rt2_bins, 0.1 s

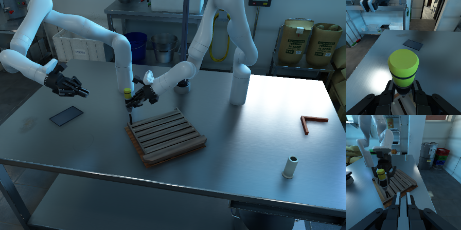R 520 -342 274, 0 93 -38, 100 0 0, 11. L 420 -169 175, 7 -81 -58, -100 -8 0, 31. Camera 1415 218 914, -78 -15 -61, -19 98 0

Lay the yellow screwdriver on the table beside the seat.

0 128 128 128 128 128 128 222 128 128 129 128 128 128 254
